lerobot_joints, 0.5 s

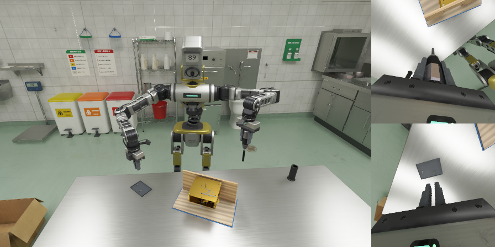R joints 64 48 -68 84 75 -91 -110, 490 -288 941, -3 3 -100, 62 79 1, 9. L joints 104 61 -94 103 98 -97 -8, 431 300 1107, 0 1 -100, -76 -65 0, 33. Torso joints 489. Base. Camera 1348 50 1650, -89 -7 -44, -7 100 0
{"right_j1.pos": 63.6, "right_j2.pos": 48.5, "right_j3.pos": -67.8, "right_j4.pos": 84.1, "right_j5.pos": 75.2, "right_j6.pos": -90.6, "right_j7.pos": -109.6, "right_grip.pos": 8, "left_j1.pos": 104.0, "left_j2.pos": 61.4, "left_j3.pos": -94.1, "left_j4.pos": 102.9, "left_j5.pos": 98.2, "left_j6.pos": -96.9, "left_j7.pos": -7.9, "left_grip.pos": 30, "t1.pos": 488.9, "forward.pos": 0.0, "left.pos": 0.0, "turn_left.pos": 0.0}

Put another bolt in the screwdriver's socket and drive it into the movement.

{"right_j1.pos": 63.6, "right_j2.pos": 48.7, "right_j3.pos": -67.8, "right_j4.pos": 84.3, "right_j5.pos": 75.3, "right_j6.pos": -90.6, "right_j7.pos": -109.7, "right_grip.pos": 9, "left_j1.pos": 104.1, "left_j2.pos": 61.1, "left_j3.pos": -93.9, "left_j4.pos": 102.8, "left_j5.pos": 98.4, "left_j6.pos": -97.1, "left_j7.pos": -8.2, "left_grip.pos": 21, "t1.pos": 488.8, "forward.pos": 0.0, "left.pos": -0.1, "turn_left.pos": 0.0}
